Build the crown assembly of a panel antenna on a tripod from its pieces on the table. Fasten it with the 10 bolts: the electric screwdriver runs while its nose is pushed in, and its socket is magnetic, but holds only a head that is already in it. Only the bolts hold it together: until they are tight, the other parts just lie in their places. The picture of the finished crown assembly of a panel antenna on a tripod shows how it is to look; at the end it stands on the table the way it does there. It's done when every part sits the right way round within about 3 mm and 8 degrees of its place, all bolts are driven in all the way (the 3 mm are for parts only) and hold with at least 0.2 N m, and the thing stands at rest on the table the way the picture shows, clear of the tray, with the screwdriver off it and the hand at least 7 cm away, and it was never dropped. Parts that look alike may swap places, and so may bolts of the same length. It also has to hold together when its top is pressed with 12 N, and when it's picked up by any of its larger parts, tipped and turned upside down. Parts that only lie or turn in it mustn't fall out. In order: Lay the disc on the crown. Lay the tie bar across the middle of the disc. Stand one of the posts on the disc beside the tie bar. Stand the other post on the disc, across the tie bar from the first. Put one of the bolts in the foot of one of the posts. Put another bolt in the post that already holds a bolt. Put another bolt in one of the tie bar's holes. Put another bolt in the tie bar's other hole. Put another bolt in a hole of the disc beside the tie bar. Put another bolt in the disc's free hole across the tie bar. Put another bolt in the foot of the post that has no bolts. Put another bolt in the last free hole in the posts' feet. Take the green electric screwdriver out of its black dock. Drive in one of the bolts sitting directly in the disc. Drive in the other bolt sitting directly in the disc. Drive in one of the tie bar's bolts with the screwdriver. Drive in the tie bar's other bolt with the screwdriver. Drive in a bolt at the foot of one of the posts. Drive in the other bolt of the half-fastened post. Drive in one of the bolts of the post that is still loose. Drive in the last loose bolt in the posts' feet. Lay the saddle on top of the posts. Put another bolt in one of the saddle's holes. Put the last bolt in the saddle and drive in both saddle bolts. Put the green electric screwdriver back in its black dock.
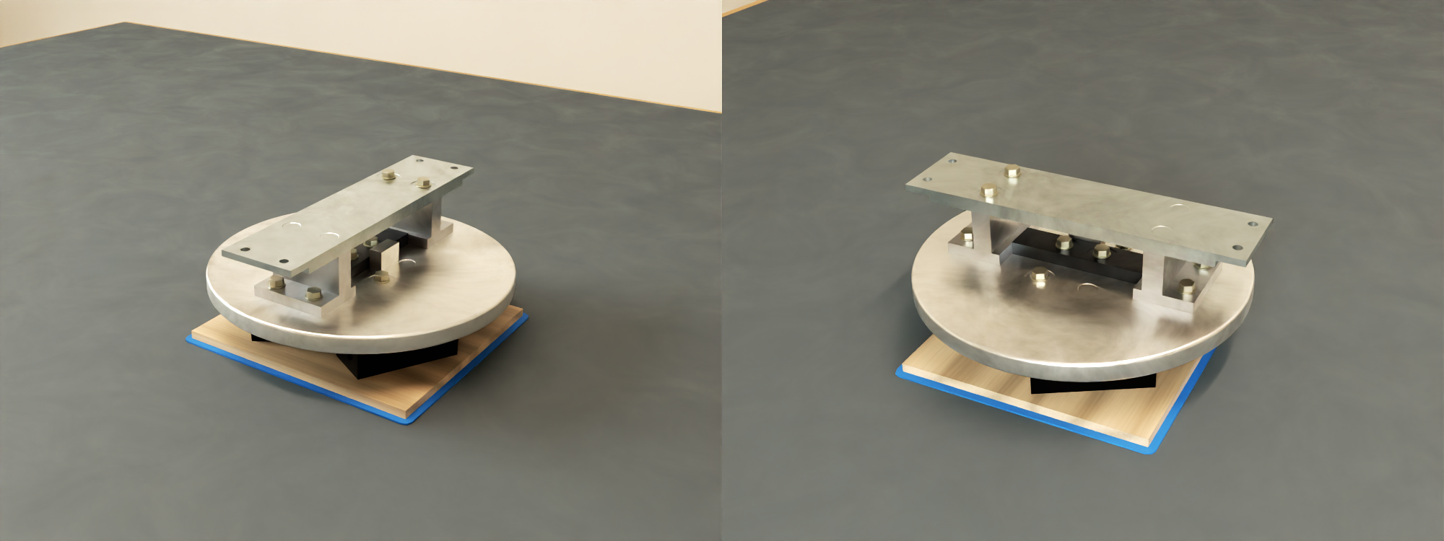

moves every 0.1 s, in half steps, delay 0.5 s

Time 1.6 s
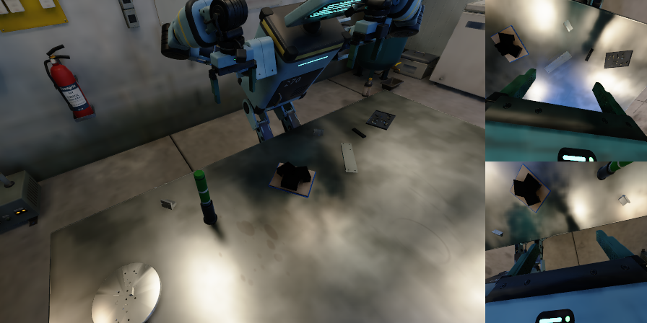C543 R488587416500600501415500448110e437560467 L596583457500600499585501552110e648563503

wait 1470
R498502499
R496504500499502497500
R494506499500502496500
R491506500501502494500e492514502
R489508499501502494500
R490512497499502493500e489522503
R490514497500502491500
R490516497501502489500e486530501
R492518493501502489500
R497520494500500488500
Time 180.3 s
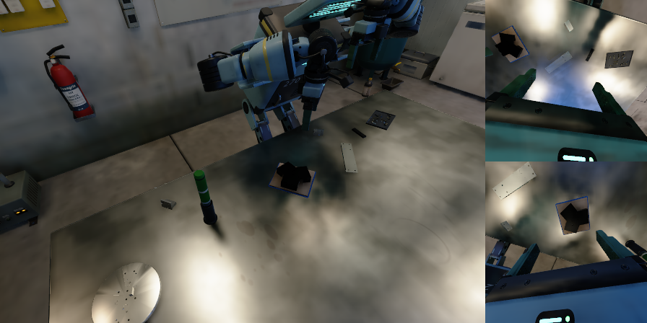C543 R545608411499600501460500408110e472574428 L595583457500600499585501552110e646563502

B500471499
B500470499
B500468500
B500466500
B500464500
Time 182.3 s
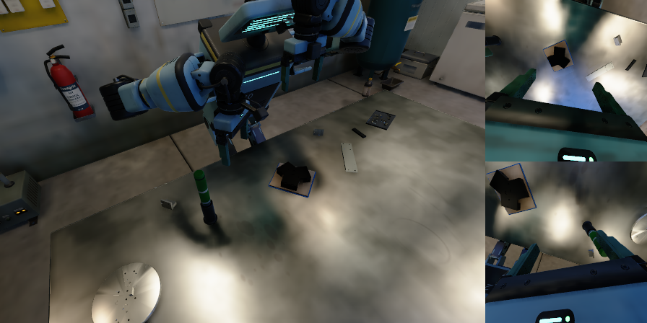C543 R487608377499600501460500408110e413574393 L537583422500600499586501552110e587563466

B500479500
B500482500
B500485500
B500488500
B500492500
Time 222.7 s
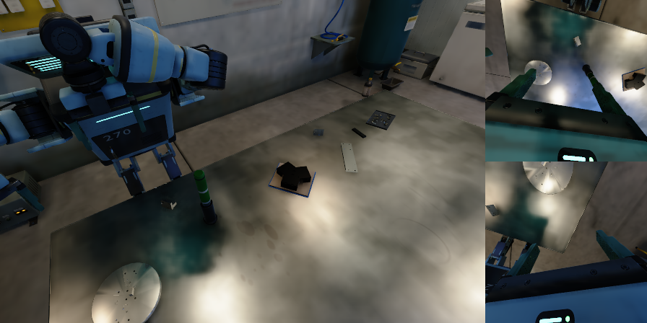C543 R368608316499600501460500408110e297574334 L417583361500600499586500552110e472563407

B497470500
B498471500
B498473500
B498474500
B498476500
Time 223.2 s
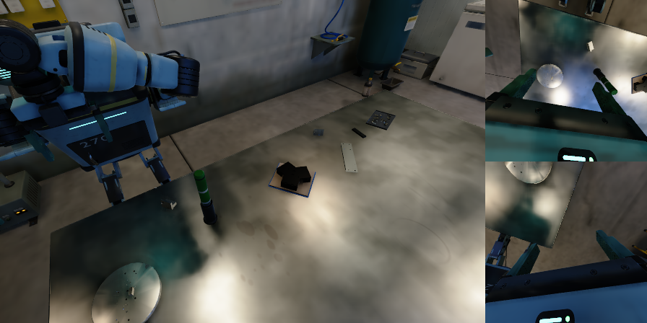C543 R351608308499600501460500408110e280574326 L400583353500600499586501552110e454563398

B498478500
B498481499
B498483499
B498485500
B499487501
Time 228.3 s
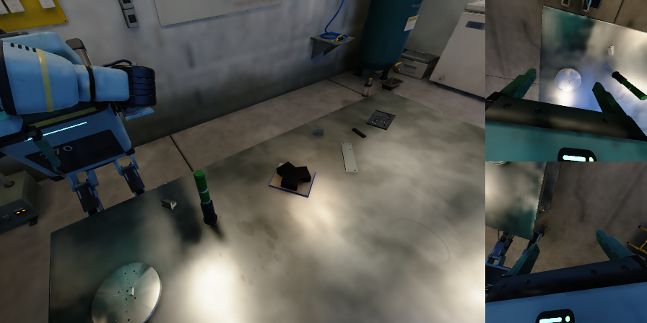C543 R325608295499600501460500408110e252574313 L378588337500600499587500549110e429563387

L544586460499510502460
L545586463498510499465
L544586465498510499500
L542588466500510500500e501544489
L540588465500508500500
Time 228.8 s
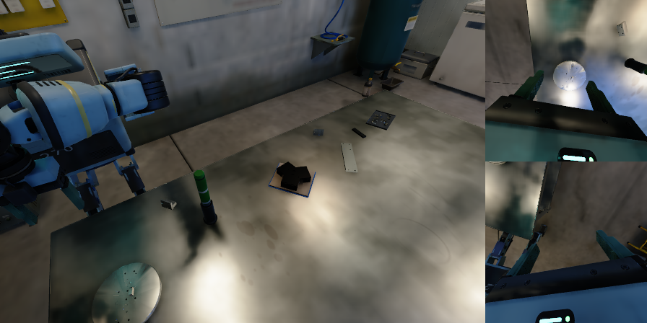C543 R325608295499600501460500408110e252575313 L391606326500600500592500540083e434568387

L540590465498508499500
L537588470498508499500
L530584473500506500500
L521572477500504500500
L512560486498504499500
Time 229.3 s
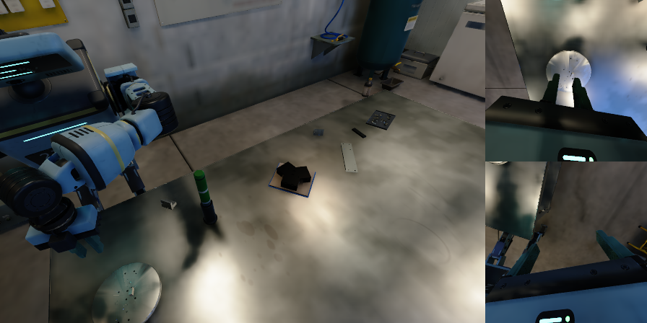C543 R325608295499600501460500408110e252574313 L404632315499600500595501530026e436582384

L506540494
L503526499
L500514500
hold
hold
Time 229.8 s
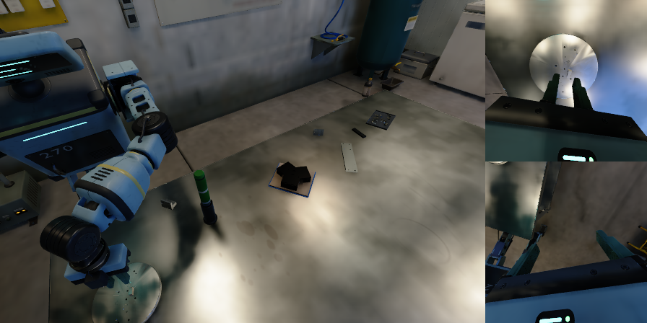C543 R325608295499600501460500408110e252574313 L413654308499600500597501524026e433595381

hold
hold
hold
hold
hold
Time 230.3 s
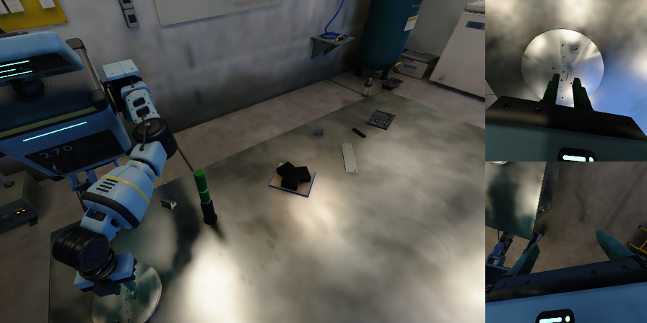C543 R325608295499600501460500408110e252574313 L414662306500600499597500523026e432599380

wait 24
L503500499
L504502500
L506508501
L509514500
L507518499503500499500
L504520500
L501518498500500500500
L500514500
hold
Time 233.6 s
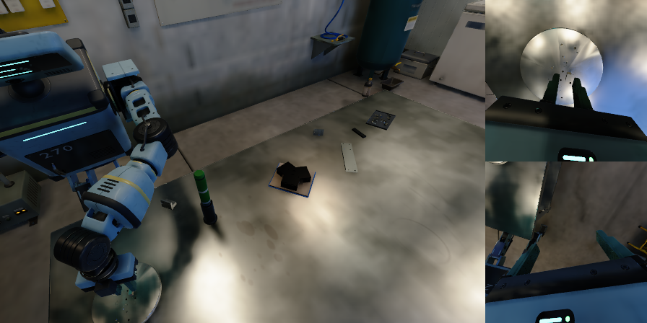C543 R325608295499600501460500408110e252574313 L414663306500600499597500523026e433599381

L500502500
L498500499500500500474
L498500499
hold
hold
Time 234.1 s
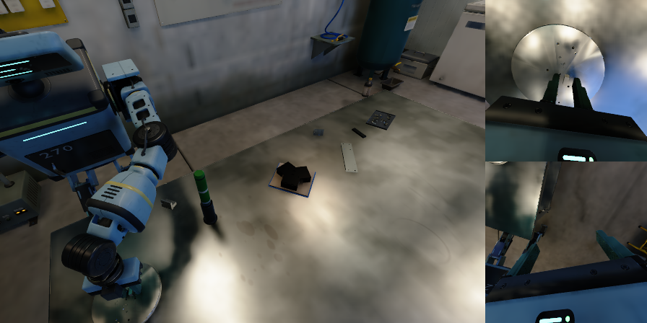C543 R325608295499600501460500408110e252574313 L416668306500600500597500523026e432602380

hold
hold
hold
hold
hold
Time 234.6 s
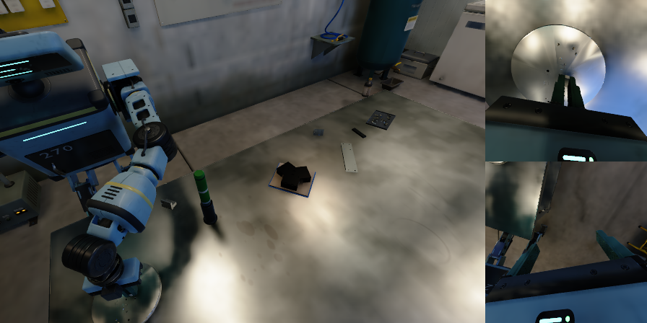C543 R325608295499600501460500408110e252574313 L416668306500600500597500523008e431602380

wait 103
L500498500
L500490500
L500476500
L500456500
L499436502
L499424502
L498418499
L499418497
L499418497
L498418499
L500418500
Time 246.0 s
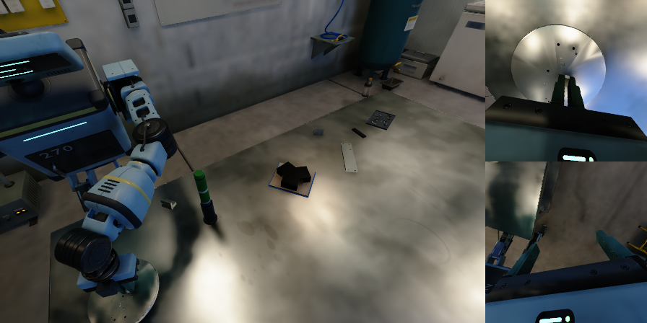C543 R325608295499600501460500408110e252574313 L416660306500600500597500523008e432598381

L502420501
L500418500
L500418500
L500418500
L498418499
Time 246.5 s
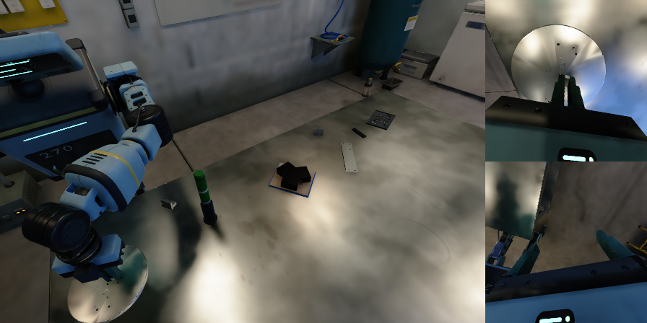C543 R325608295499600501460500408110e252574313 L415639306500600500597500523008e432587381

L496424498
L499434497
L498446499
L499462502
L501476503
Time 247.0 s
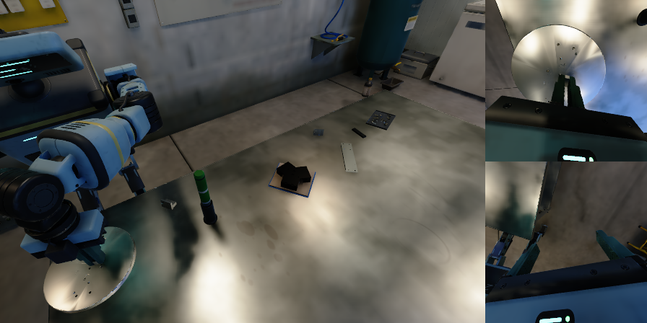C543 R325608295499600501460500408110e252574313 L416618306500600500597500523008e427577380

L502488501
L500494500499500502500
hold
hold
hold
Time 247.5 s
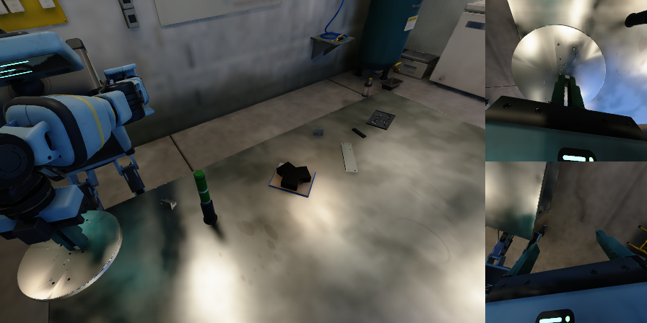C543 R325608295499600501460500408110e252574313 L415602306500600500597500523008e419569379

hold
hold
hold
hold
hold
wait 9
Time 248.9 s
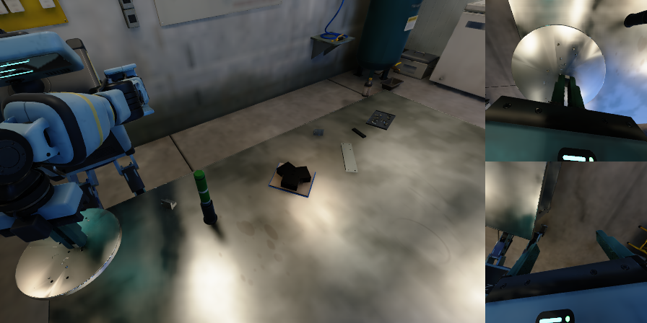C543 R325608295499600501460500408110e252574313 L416601306500600500597500523008e419569379

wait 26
B500501500
B500502500
B500504500
B501507500
B501509500
B501511500
B501512500
B501514500
B501516500
B501518500
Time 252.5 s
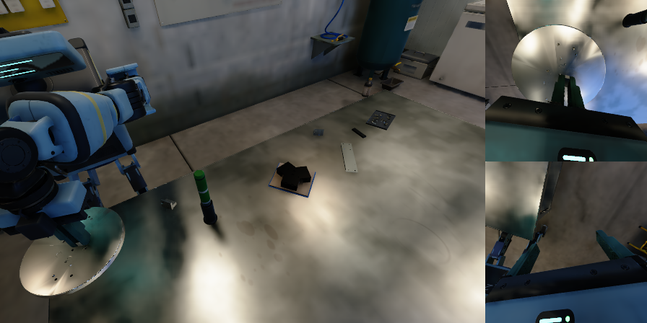C543 R327608296499600501460500408110e254574313 L417601307500600500597500523008e420569380

B501520500
B502522500
B502523500
B502525501
B502526501
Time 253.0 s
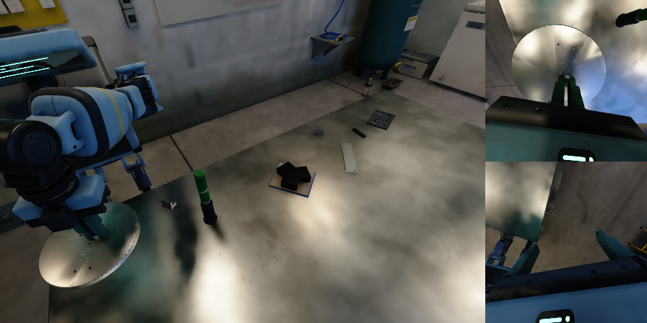C543 R333608300499600501460500408110e260574317 L424601310500600500597500523008e427569383

B502528500
B502529500
B502531500
B502532500
B503533500
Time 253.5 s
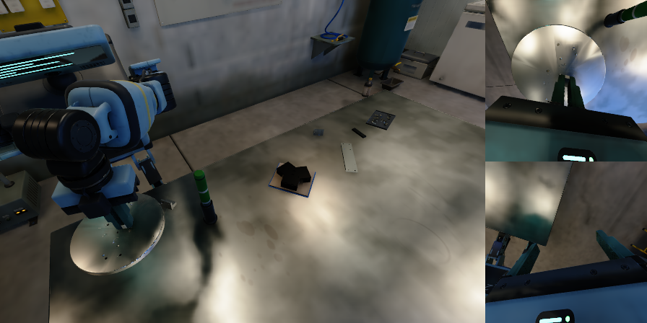C543 R345608305499600501460500408110e271574322 L436601316500600500597500523008e438569389

B503534500
B503535500
B503536500
B503537500
B502538500
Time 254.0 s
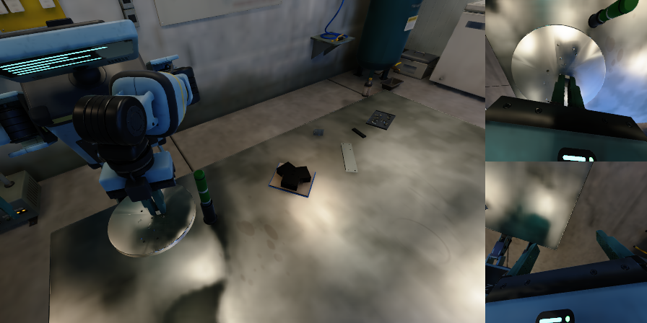C543 R360608313499600501460500408110e286574330 L451601324500600500597500523008e452569396

B502538501
L499494502 B503539501
B503540500
B503540500
B503540500
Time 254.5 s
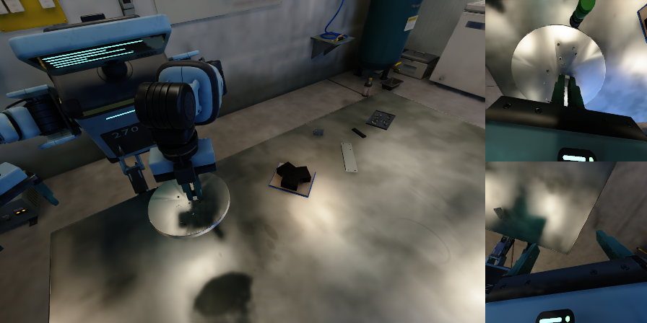C543 R378608322499600501460500408110e304574338 L469601333500600500597500523008e470569405

B503541500
B503541500
B503541500
B503540500
B503540501
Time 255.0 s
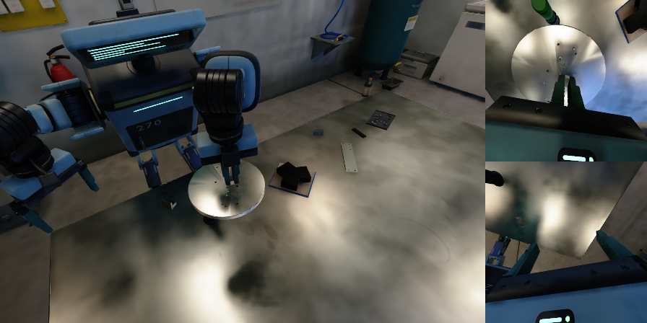C543 R396608331499600501460500408110e323574348 L486601342500600500597500523008e489569415

B503540501
B503539500
B503539500
B503538500
B503537500
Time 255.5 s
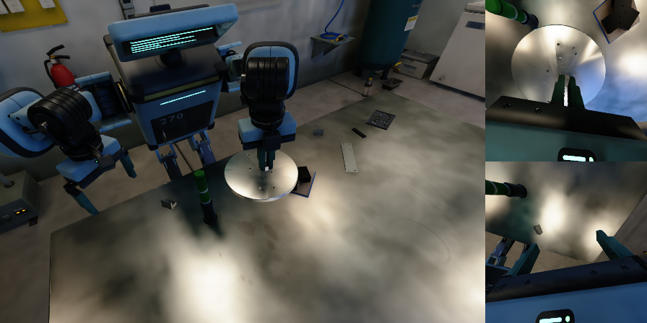C543 R417608342499600501460500408110e343574358 L508601353500600500597500523008e509569425

B503536500
B503536500
B503535500
B502534500
B502532501
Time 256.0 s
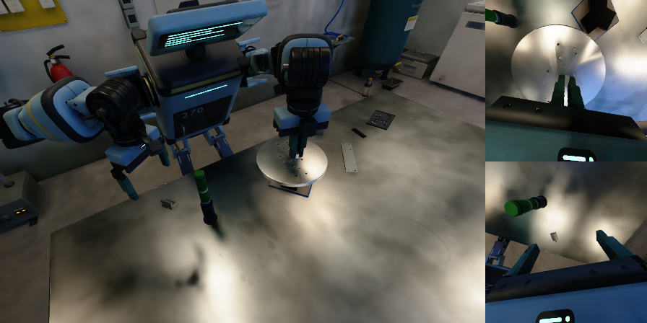C543 R437608352499600501460500408110e362574368 L527601363500600500597500523008e528569435

B502531501
B503530500
B503528500
B502527500
B501526500
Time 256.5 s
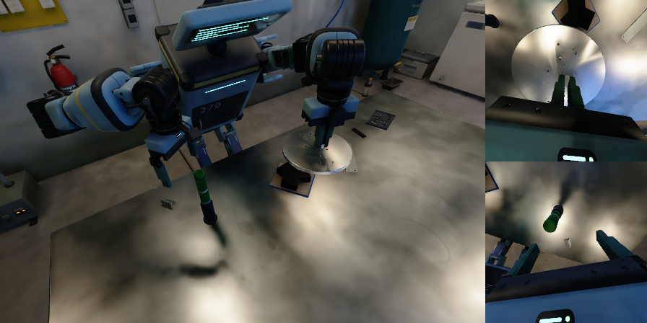C543 R454608360499600501460500408110e380574376 L545601371500600500597500523008e546569443

B502524500
B502522500
B502520500
B501518500
B501517500
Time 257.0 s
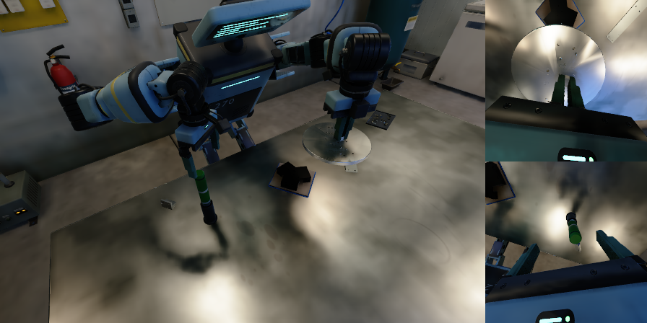C543 R467608367499600501460500408110e394574384 L558601378500600500597500524008e560569451

B501515500
B501513500
B501511500
B501509500
B500507500
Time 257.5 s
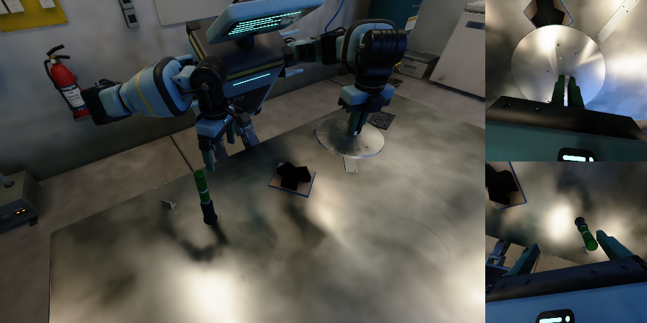C543 R478608372499600501460500408110e405574389 L568601383500600500597500524008e571569456

B500506500
hold
hold
hold
hold
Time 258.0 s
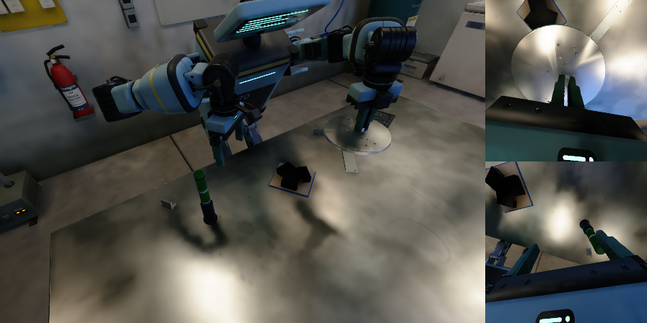C543 R484608375499600501460500408110e411574392 L575601387500600500597500523008e577569459

hold
hold
hold
hold
hold
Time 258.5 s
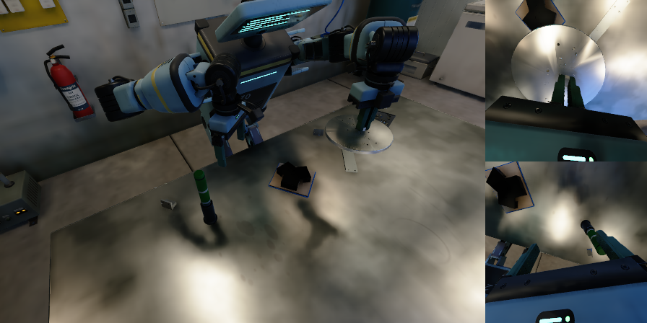C543 R485608376499600501460500408110e412574393 L575601387500600500597500523008e578569460

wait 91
L496496503500496500500
L493500505500488500500
L486506508499476502500
L476514510499462502500
L467520514500448500500
L458528518500434500500
L455532523499426502500
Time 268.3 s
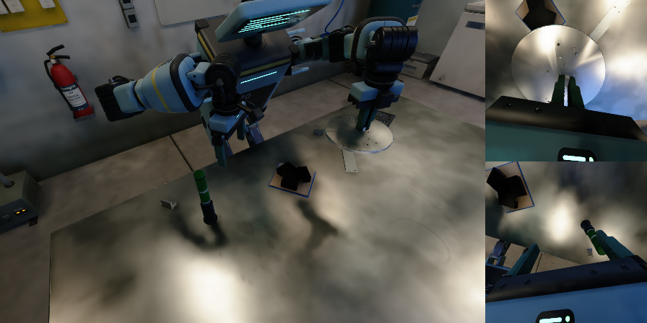C543 R485608376499600501460500408110e412574393 L575601387500600500597500525008e578569460

L455534523499424502500
L453534522499422502500
L452540524500422500500
L452544524500422500500
L454546525497422501500e510506503
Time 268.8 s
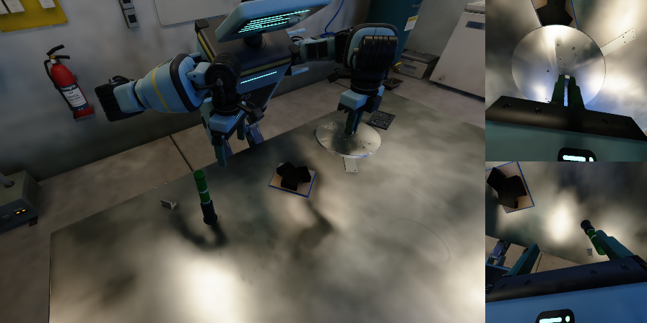C543 R485608376499600501460500408110e412574393 L568607390500600500578500562008e585571463

L455546523497422501500
L455550523500422500500
L454552520500422500500
L456558521500422500500
L458562522497424501500
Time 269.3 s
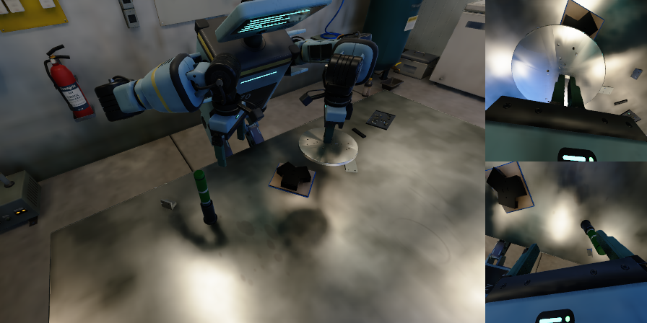C543 R485608376499600501460500408110e412574393 L555619396500600500516500599008e590574464

L459562521498428499500
L463560518500436500500
L467556514500452500500
L479552509500466500500e487516491
Re497494501 L491542504500482500500
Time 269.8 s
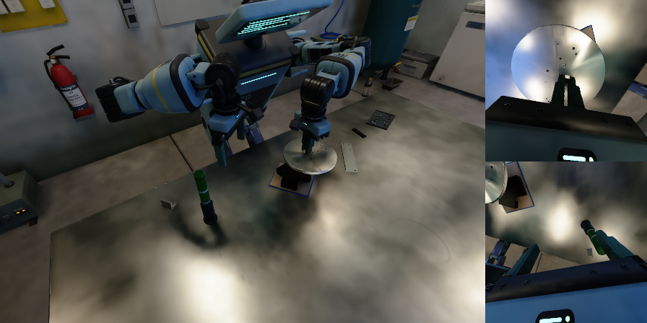C543 R485608376499600501460500408110e413575393 L543635402500600500445500583008e591578463

L498530503e496514495
Re497490501 L498514499498498499500
L500514504e497512496
hold
hold
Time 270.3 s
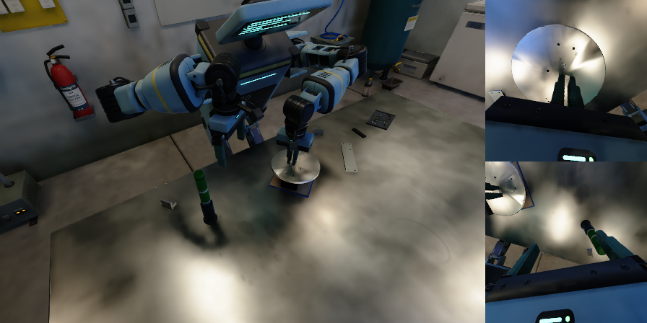C543 R485608376499600501460500408110e413576393 L534652406500600500410500544008e588583461

L501494498
hold
hold
hold
hold
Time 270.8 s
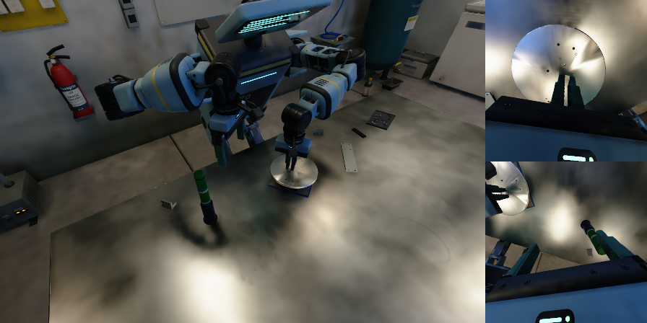C543 R485608376499600501460500408110e412574393 L533657407500600500409500541008e588586460

hold
L500496500499500497500
hold
hold
hold
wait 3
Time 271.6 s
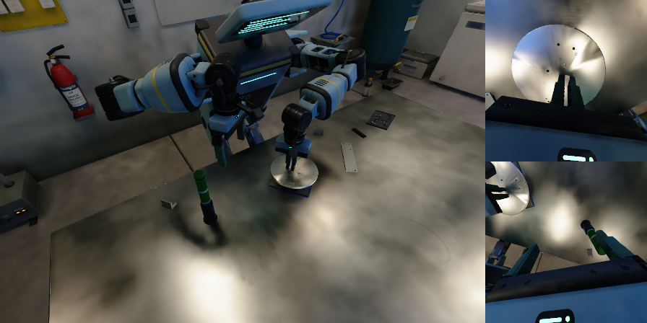C543 R485608376499600501460500408110e412574393 L533657406500600499409501541008e588586460

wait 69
L502500501
L503506499
L503506499501500498500
L501502498
L498500499
L499500502
L498500503
L498498503
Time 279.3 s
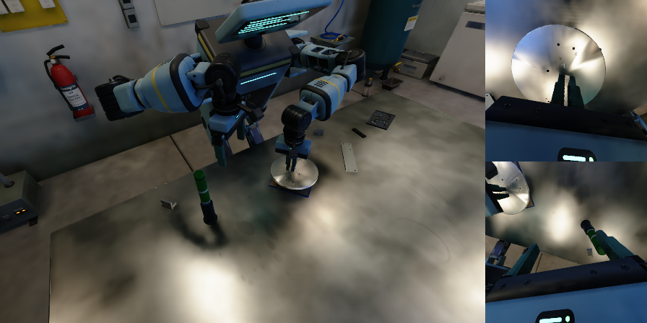C543 R485608376499600501460500408110e412574393 L534659406501600499409501541008e588587460

hold
L498496499
hold
L499496497
hold
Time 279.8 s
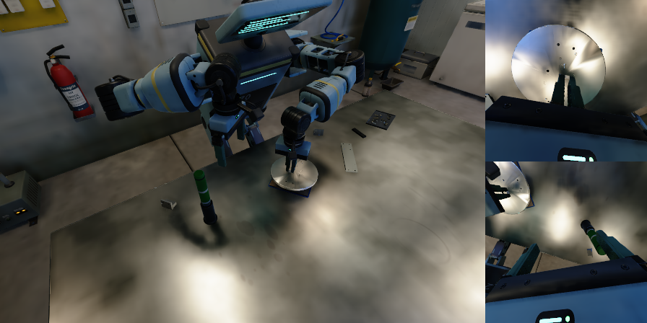C543 R485608376499600501460500408110e412574393 L534660406501600500409501541008e587587460

L502496501
hold
L503496502
hold
L499496502
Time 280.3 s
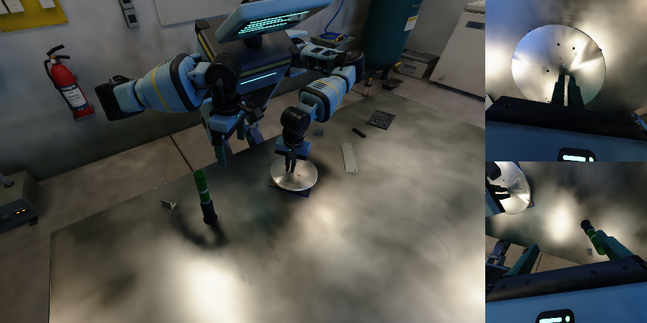C543 R485608376499600501460500408110e412574393 L533660406501600500409501541008e587587459

hold
L496496500
L498498499
L500502500
hold
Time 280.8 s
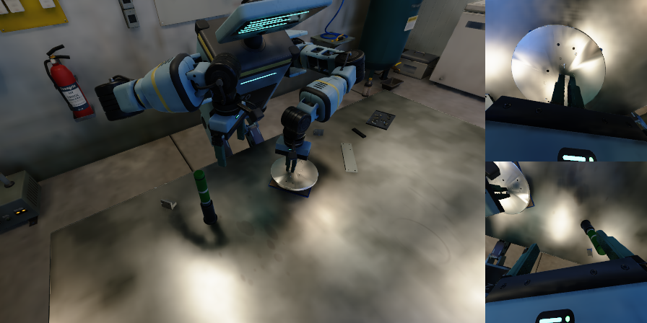C543 R485608376499600501460500408110e412574393 L534660406501600500409501541008e587587460

hold
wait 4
L500500500
L497498501
L495496502
L492496502
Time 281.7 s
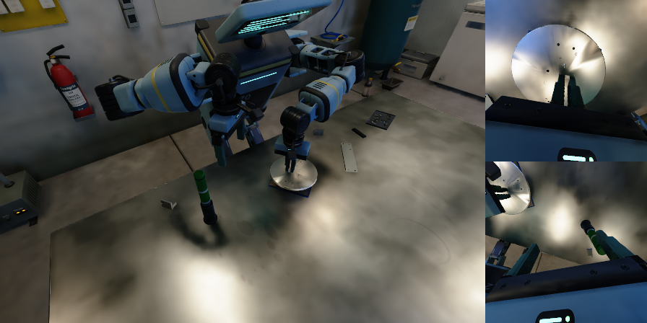C543 R485608376499600501460500408110e412574393 L533660406501600500409501541008e587587460

L493496501
L495496502500500500500
hold
hold
hold
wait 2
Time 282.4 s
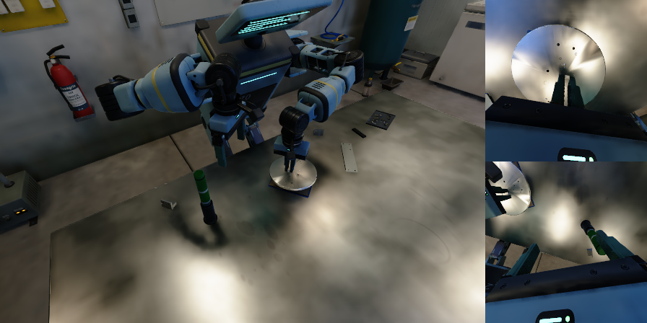C543 R485608376499600501460500408110e412574393 L532660407502600500409502541008e586587459

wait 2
L498494499
L501494498
L504494500
L509494500
L506496501
L500498500
L496500500
L496498500
L498498499
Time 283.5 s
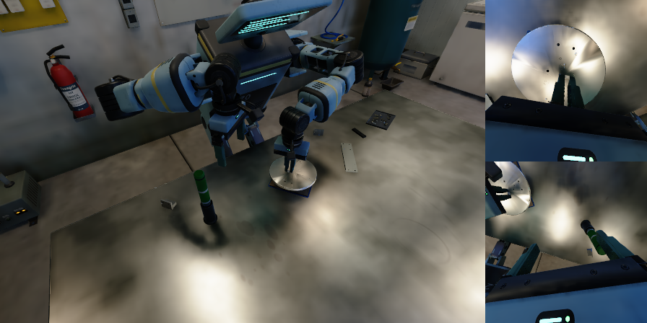C543 R485608376499600501460500408110e412574393 L533660406501600500409501541008e587587459

L501498498
L504498497
L505498498
hold
L501498503
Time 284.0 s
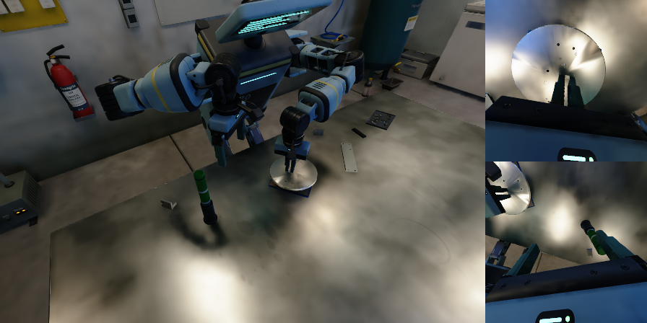C543 R485608376499600501460500408110e412574393 L533660406502600500409502541008e587587459

L498498503
L498498503
hold
L498498499
L499498497
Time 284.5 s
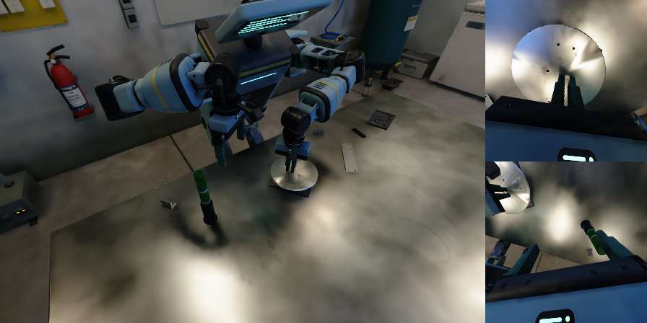C543 R485608376499600501460500408110e412574393 L533660406501600500409501541008e587587460

L498498495
L499498497
L501498503
hold
L503498504
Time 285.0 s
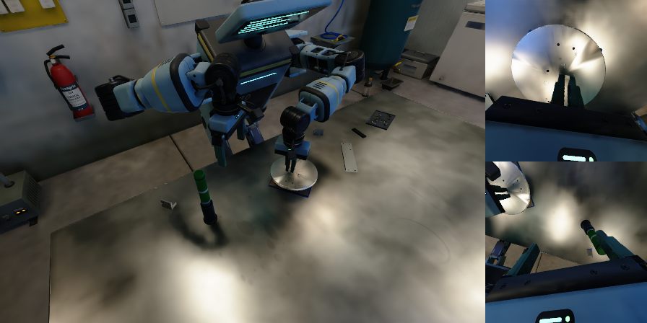C543 R485608376499600501460500408110e412574393 L533660407502600500409502541008e587587460

L501500503
L502504501
L500504500
hold
hold
